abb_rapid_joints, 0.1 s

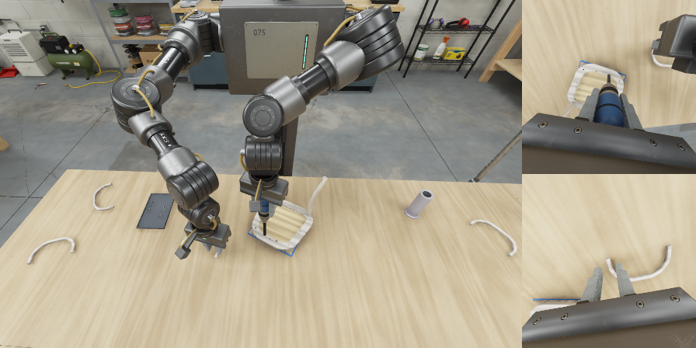R joints 85 15 -110 66 -68 4 -23, 607 -182 50, 1 0 -100, -24 -97 -1, 25. L joints 106 -12 -123 74 -59 25 -25, 545 -35 171, 0 0 -100, -38 -93 0, 35. Torso joints 735. Base. Camera 910 -15 713, -67 -5 -74, -5 100 -2
T_ROB_R: MoveAbsJ [85.1,14.8,-110.1,65.7,-68.2,4.1,-23.3], vmax, fine, tool0;
T_ROB_R: g_MoveTo 24.6;
T_ROB_L: MoveAbsJ [106.1,-11.5,-122.8,73.5,-59.0,24.7,-24.9], vmax, fine, tool0;
T_ROB_L: g_MoveTo 34.7;
Set_torso [734.7];
Set_base [0.0,0.0,0.0];

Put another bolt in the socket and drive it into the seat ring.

T_ROB_R: MoveAbsJ [85.1,14.6,-110.2,65.3,-68.2,4.4,-23.5], vmax, fine, tool0;
T_ROB_L: MoveAbsJ [105.4,-11.6,-123.1,73.2,-58.7,24.4,-25.1], vmax, fine, tool0;
T_ROB_L: g_MoveTo 0.0;
